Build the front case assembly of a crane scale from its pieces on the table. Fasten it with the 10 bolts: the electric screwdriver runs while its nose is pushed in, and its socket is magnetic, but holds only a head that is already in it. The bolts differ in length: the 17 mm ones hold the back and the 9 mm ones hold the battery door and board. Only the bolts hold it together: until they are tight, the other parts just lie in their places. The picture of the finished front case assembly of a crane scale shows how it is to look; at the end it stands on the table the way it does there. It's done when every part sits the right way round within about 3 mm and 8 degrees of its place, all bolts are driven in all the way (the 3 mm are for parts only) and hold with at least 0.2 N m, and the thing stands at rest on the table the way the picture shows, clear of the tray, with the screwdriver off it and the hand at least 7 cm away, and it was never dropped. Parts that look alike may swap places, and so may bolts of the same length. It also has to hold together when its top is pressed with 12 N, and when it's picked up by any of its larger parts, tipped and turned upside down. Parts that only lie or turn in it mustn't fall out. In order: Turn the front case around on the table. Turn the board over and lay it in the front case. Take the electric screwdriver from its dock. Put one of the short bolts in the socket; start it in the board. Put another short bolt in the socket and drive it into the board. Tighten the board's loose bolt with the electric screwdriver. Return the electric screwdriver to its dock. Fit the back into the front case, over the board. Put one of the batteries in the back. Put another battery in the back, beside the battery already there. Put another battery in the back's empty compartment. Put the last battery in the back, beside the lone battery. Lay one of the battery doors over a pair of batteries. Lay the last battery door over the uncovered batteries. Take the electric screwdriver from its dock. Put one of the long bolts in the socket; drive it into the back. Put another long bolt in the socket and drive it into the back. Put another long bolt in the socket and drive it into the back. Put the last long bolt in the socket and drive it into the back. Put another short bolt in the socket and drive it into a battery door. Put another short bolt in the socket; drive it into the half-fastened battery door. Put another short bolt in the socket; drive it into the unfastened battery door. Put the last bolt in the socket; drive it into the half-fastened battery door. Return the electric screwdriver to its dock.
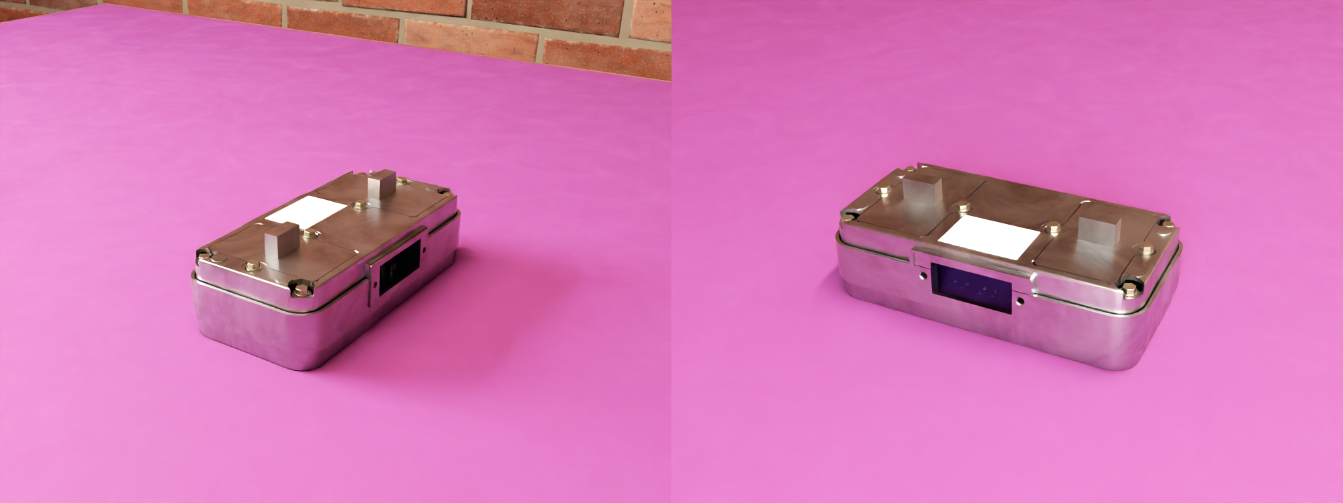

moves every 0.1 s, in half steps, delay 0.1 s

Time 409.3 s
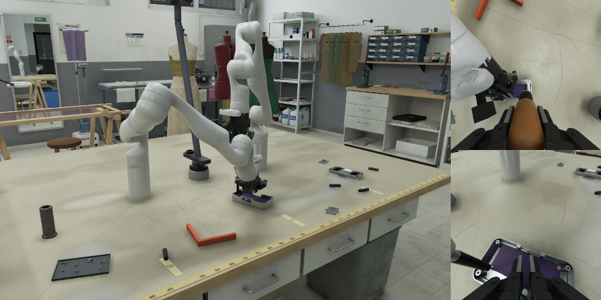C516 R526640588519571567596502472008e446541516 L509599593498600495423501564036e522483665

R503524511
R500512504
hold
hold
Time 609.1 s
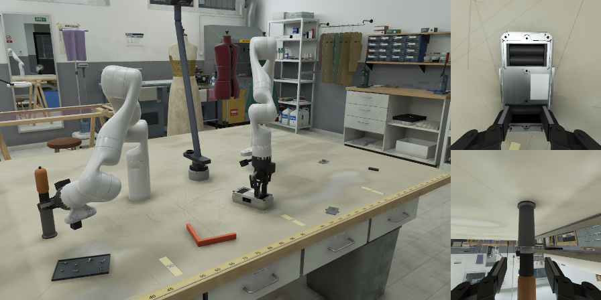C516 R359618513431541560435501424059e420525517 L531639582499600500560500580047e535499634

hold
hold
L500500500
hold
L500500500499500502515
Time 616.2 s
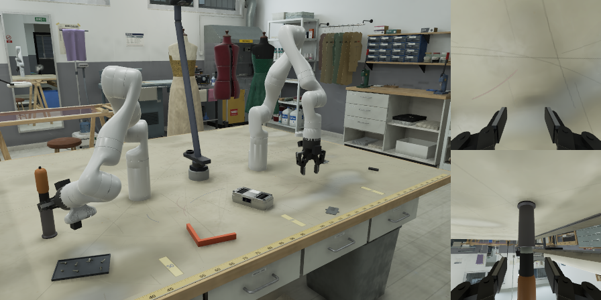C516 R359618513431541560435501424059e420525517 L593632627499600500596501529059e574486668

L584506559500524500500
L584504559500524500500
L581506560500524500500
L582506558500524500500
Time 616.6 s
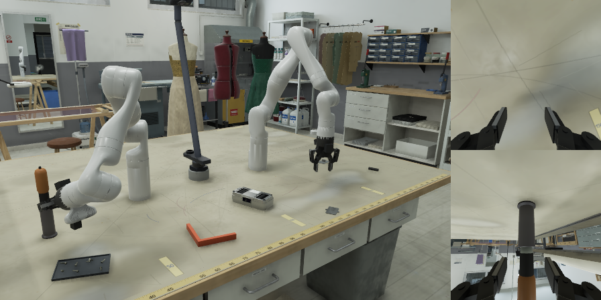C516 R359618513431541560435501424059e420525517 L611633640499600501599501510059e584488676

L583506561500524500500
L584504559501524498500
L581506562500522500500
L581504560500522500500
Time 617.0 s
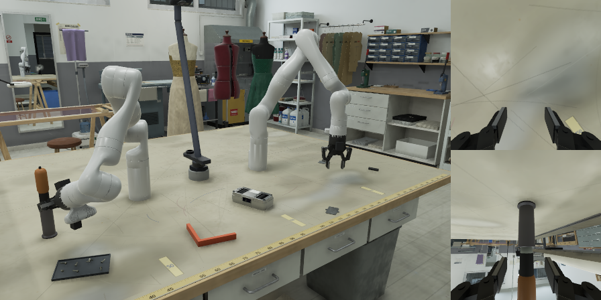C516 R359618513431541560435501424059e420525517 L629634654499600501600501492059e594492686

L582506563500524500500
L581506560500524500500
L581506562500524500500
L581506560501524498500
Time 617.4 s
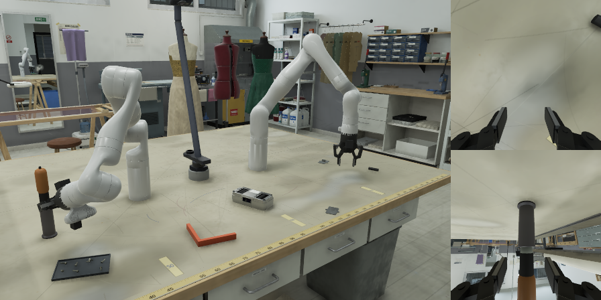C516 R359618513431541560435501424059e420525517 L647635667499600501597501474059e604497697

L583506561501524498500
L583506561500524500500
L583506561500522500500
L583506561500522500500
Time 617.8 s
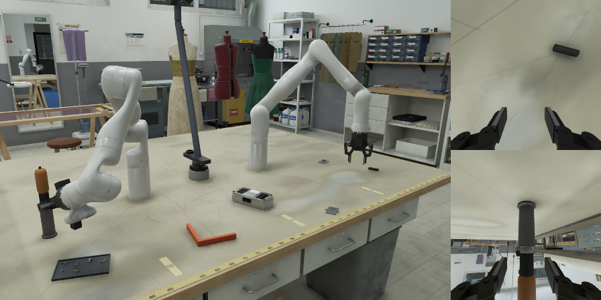C516 R359618513431541560435501424059e420525517 L665636681500600501590501457059e613505707

L581506557500524500500
L573508554500522500500
L561512543501518498500
L542518528501510498500
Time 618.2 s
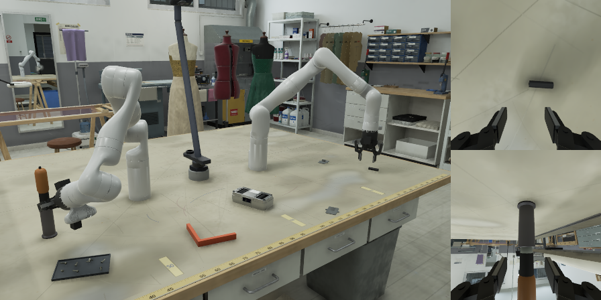C516 R359618513431541560435501424059e420525517 L681638692500600501582500442059e621514715

L521522516500504500500
L509516505500502500500
hold
L500500500
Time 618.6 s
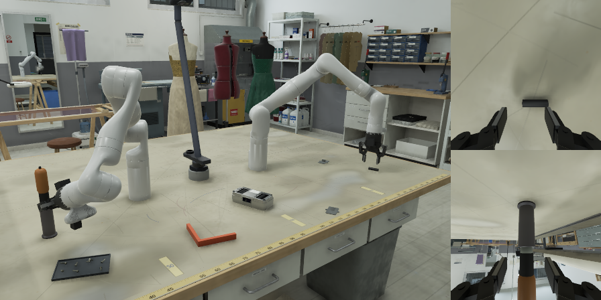C516 R359618513431541560435501424059e420525517 L686641696500600501580501439059e623518716

hold
hold
hold
hold
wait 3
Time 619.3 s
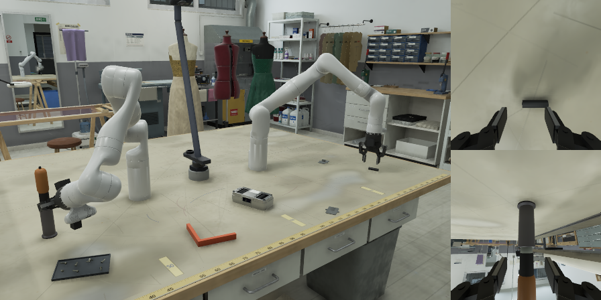C516 R359618513431541560435501424059e420525517 L686641696500600501580500440059e623518716

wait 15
L505504496
L513510489
L515516483
L515516485501500498500
L509516491
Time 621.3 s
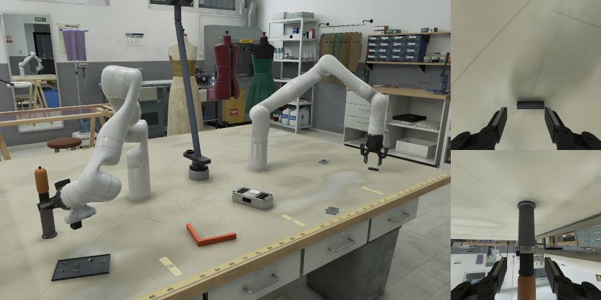C516 R359618513431541560435501424059e420525517 L688644693500600501580500440059e626521714

L505514496
L503512499
L499510497
hold
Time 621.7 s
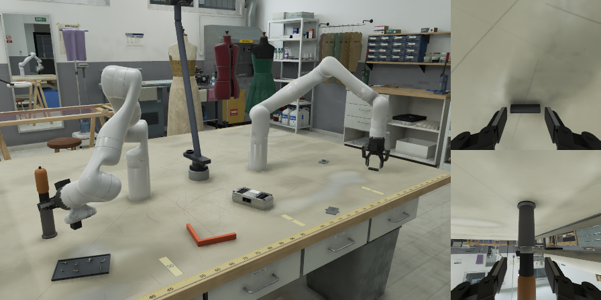C516 R359618513431541560435501424059e420525517 L689647692501600501580500440059e627522713

L500502500
hold
hold
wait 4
L500498500500500500480
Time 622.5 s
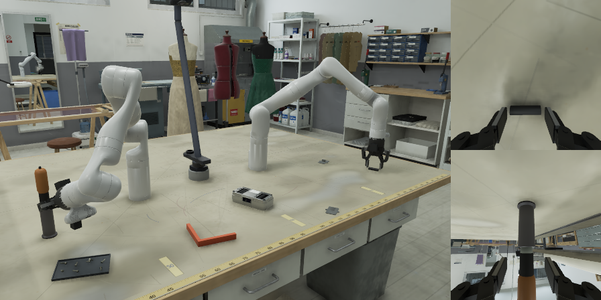C516 R359618513431541560435501424059e420525517 L689647692501600501580500440059e627523713

hold
hold
hold
hold
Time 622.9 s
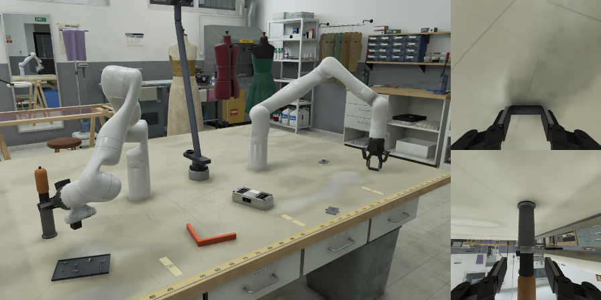C516 R359618513431541560435501424059e420525517 L689647692501600501580500440047e627522713

L500498500
L500496500
L500492500
L500488500
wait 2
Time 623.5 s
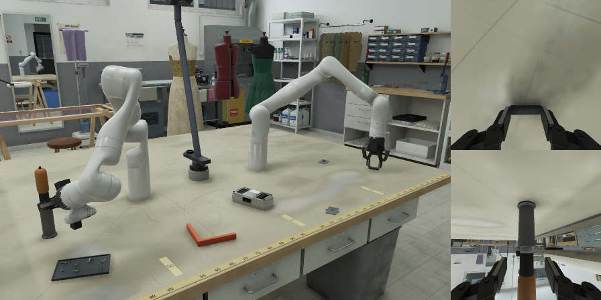C516 R359618513431541560435501424059e420525517 L689645692501600501580500440047e626521713

hold
L500500500
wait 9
L500492500
L500478500
L492462494500498500500
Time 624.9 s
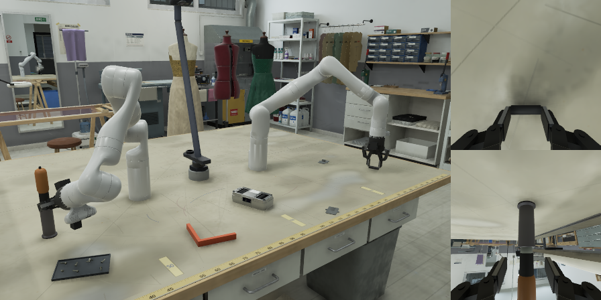C516 R359618513431541560435501424059e420525517 L689644692501600501580500439047e625520713

L479452484500494500500
L456460468500488500500
L435476451500480500500
L421494443502476501500
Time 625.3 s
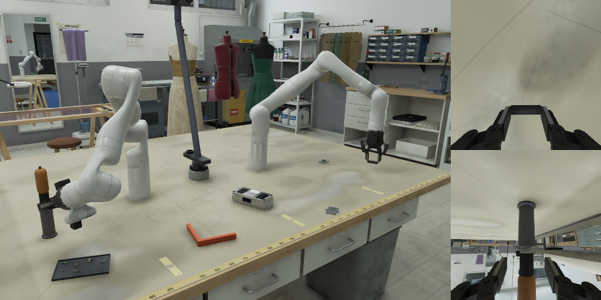C516 R359618513431542560435501424059e420525517 L682635687501600501584500445047e619511709

L419498443502476501500
L418496442500476500500
L416496441499478502500
L416496441500478500500
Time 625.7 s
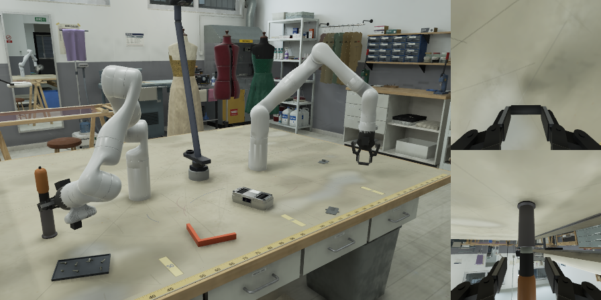C516 R359618513431542560435501424059e420525517 L664635675500600502592500461047e610502700

L418498442500476500500
L417498439500476500500
L419498440500476500500
L417498439499476502500
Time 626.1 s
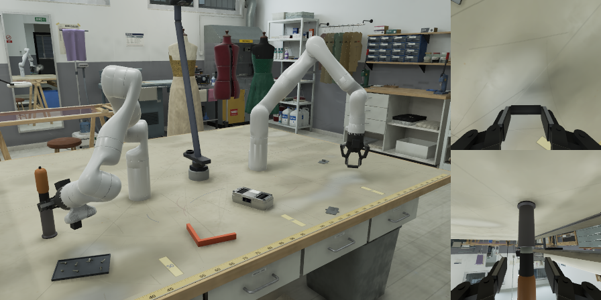C516 R359618513431542560435501424059e420525517 L646634662500600502598500478047e601495690

L418498442499476502500
L419496443500478500500
L418496442500478500500
L418496442500476500500
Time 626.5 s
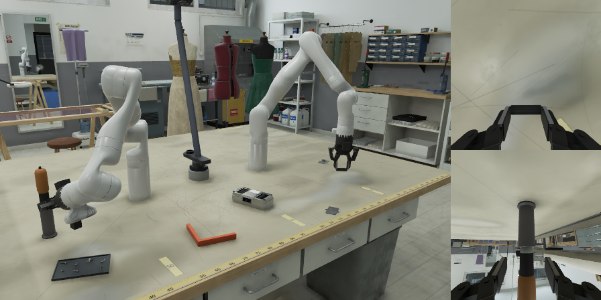C516 R359618513431542560435501424059e420525517 L629634649500600502600501496047e592491680

L419496440500476500500
L419498440500478500500
L419498440500478500500
L419498440500476500500
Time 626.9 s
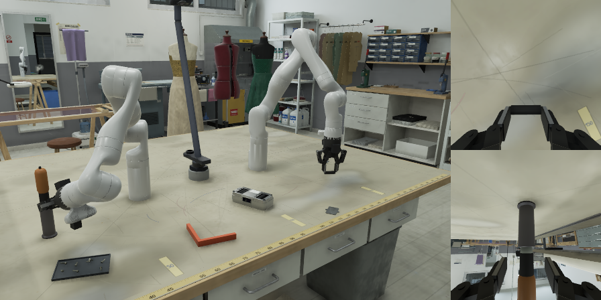C516 R359618513431542560435501424059e420525517 L611633636499600501599500514047e582489670

L419498440499476502500
L417496439499476502500
L418496442500476500500
L418496442500478500500
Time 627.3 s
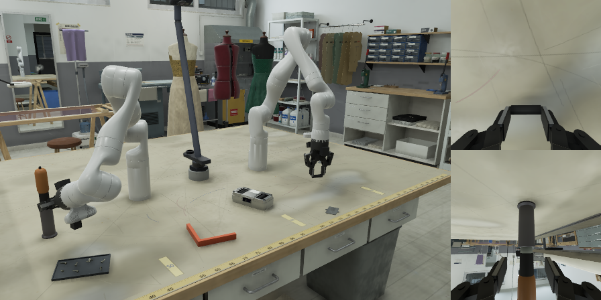C516 R359618513431542560435501424059e420525517 L593633623498600501595501532047e572488661

L420498441500478500500
L417498439500476500500
L416500441500476500500
L419498440498476499500
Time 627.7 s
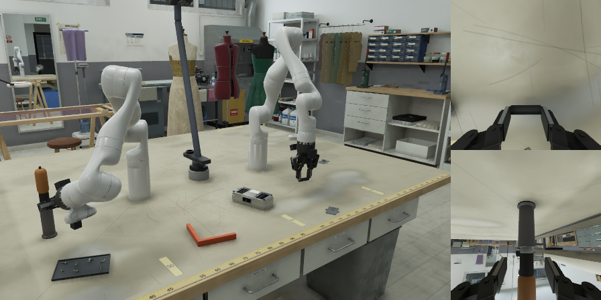C516 R359618513431542560435501424059e420525517 L575632610499600501587501548047e561489653

L419498440500476500500
L419498440500478500500
L419498440500478500500
L418498442500476500500
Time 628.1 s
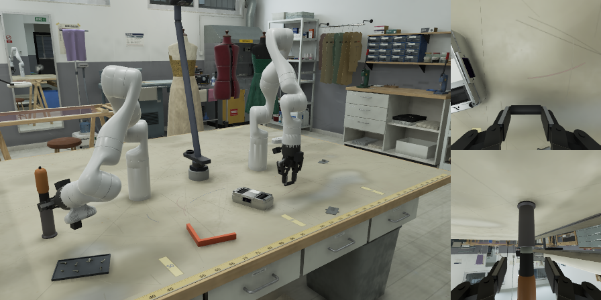C516 R359618513431542560435501424059e420525517 L557632597498600501578501563047e550491645

L418498442499476502500
L423500444497478501500
L432502449500480500500
L445506463500486500500
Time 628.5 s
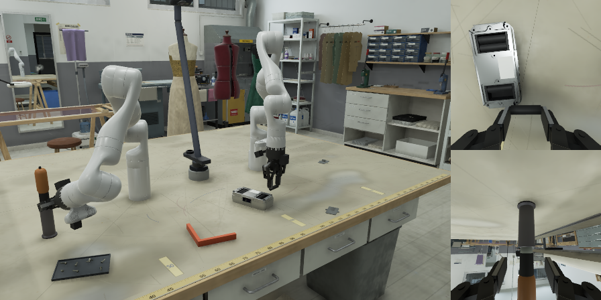C516 R359618513431542560435501424059e420525517 L540632584498600500565501576047e539495639

L465512475500492500500
L484512487
L496506495500498500500
hold
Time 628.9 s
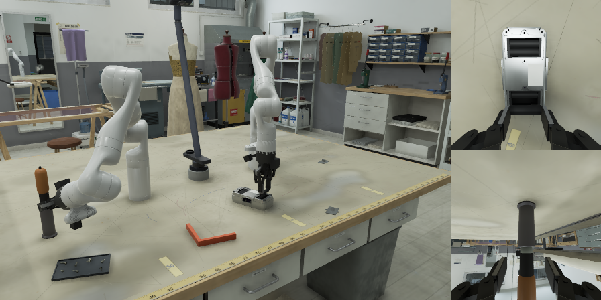C516 R359618513431542560435501424059e420525517 L534634580498600500561501579047e536498635

L500500500
hold
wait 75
L500500500499498502500
L500506500494500503500
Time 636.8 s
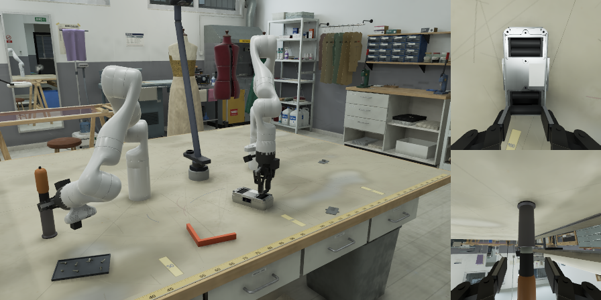C516 R359618513431541560435501424059e420525517 L534634580498600500560501580047e536498636

L499510502490500506500
L499512502489500508500
L500510500490500506500
L502508501
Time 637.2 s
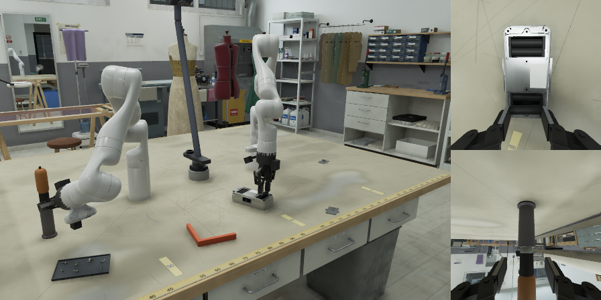C516 R359618513431541560435501424059e420525517 L534636580494600494560509579047e539496637

L499506502
hold
L500504500
L501502503
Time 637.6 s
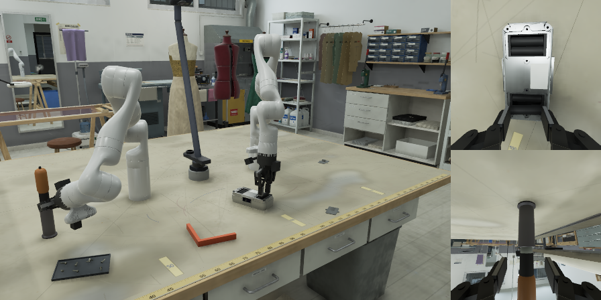C516 R359618513431541560435501424059e420525517 L534637580493599492560510579047e540497637

hold
L501502503503500499500
L502504501506500497500
L499506502510500494500
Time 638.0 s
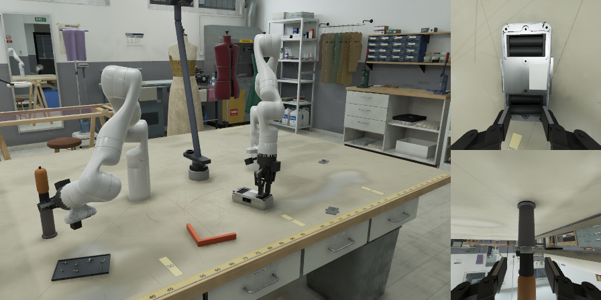C516 R359618513431541560435501424059e420525517 L534637580494600494560509580047e539497636

L498504499508500493500
L501504498505500494500
L501504498
L500504500501500498500
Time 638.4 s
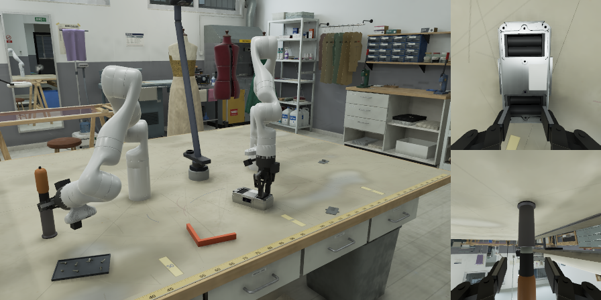C516 R359618513431542560435501424059e420525517 L534638580498600498560503580047e536499634

L501502498501500498500
hold
hold
L498498499
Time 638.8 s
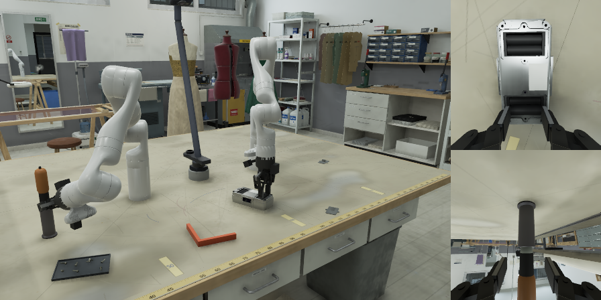C516 R359618513431542560435501424059e420525517 L534639580499600500560501580047e535500633

hold
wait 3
L500500500500500500515
L500500500500500500511
hold
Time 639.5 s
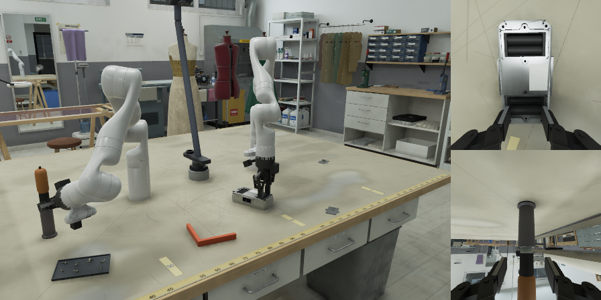C516 R359618513431541560435501424059e420525517 L534639580499600499560501580055e535500633

hold
hold
hold
hold
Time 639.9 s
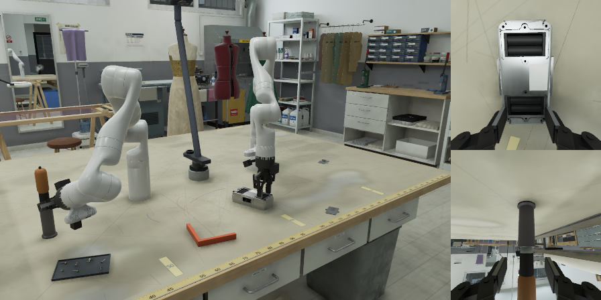C516 R359618513431541560435501424059e420525517 L534639580499600499560501580059e535500633

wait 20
L500490500
L503476499
L511458497
L524448497500498500500
L549462492500496500500
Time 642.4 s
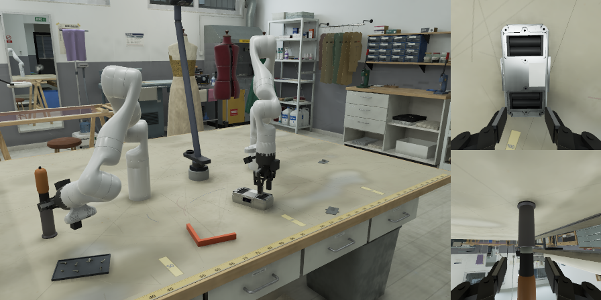C516 R359618513431541560435501424059e420525517 L535632580499600499560501580059e536496638

L577490486500494500500
L595512486502494501500
L599516483502494501460
L599518483502494501460
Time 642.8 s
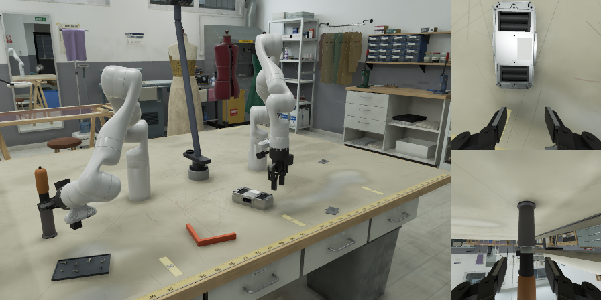C516 R359618513431541560435501424059e420525517 L552630577499600499557501582059e546498635

L599518486500494500460
L598516485500492500461
L595514486500492500500
L595516486500494500500
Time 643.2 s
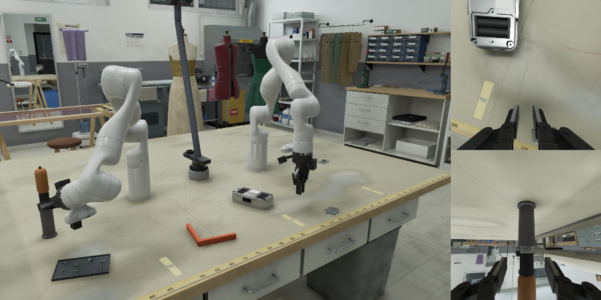C516 R359618513431541560435501424059e420525517 L573634573499600500553501585017e557504631

L596514484500494500500
L586514486500494500500
L575518489500494500500
L552522491
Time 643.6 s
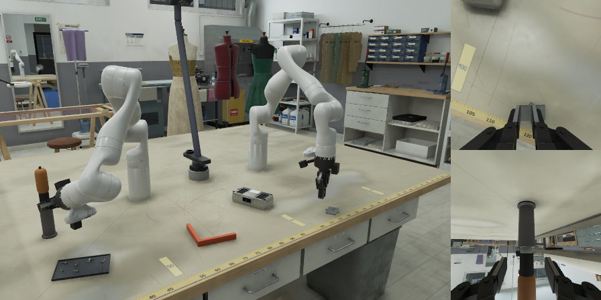C516 R359618513431541560435501424059e420525517 L593637570498600500549501587016e568510627

L530526495498498499500
L509518496
hold
L500500500
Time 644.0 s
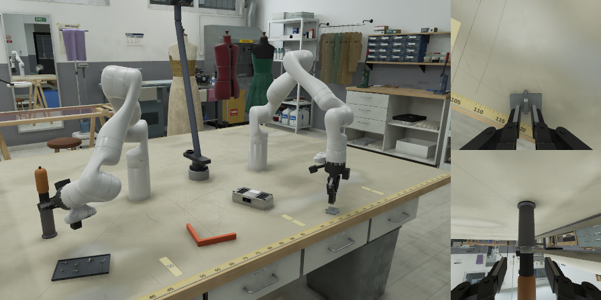C516 R359618513431541560435501424059e420525517 L598641569498600500548501588016e571513626

L500498500500500500500
hold
hold
hold
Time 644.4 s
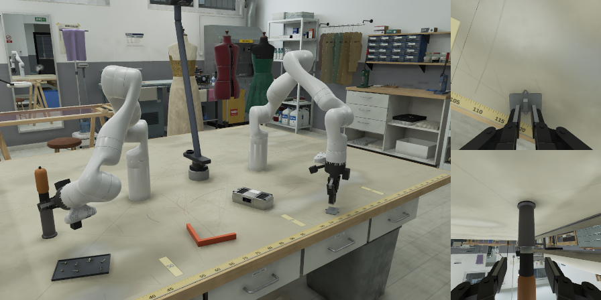C516 R359618513431541560435501424059e420525517 L598641569498600500548501588016e571513626

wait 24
L500502500
L501512498
L505526496500498500500
L505530496
L504522497
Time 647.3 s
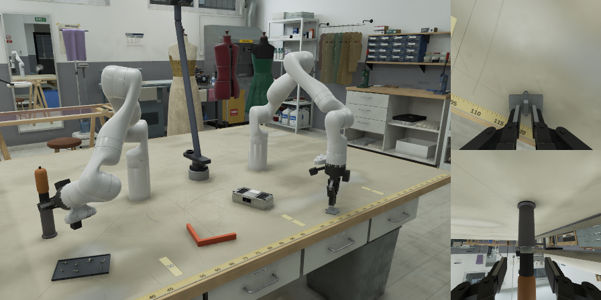C516 R359618513431541560435501424059e420525517 L599645569498600500547501588016e572516624

L500516500
L499514502
L500510500
L500508500
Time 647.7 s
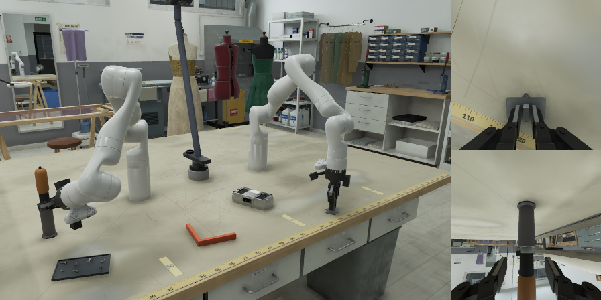C516 R359618513431541560435501424059e420525517 L599648569498600500547501588016e572517623

hold
hold
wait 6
L500502500500500500492
L500502500500500500492
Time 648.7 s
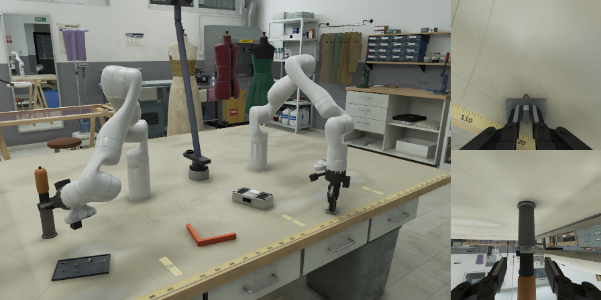C516 R359618513431541560435501424059e420525517 L599648569498600500547501588015e572517623

L500502500500500500493
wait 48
L498500499
L498496499
L498492499
L500488500
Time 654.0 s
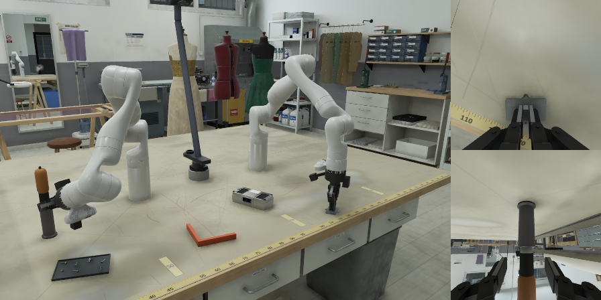C516 R359618513431541560435501424059e420525517 L599648569498600500547501588007e572517623

hold
hold
L500498500
hold
Le493500496
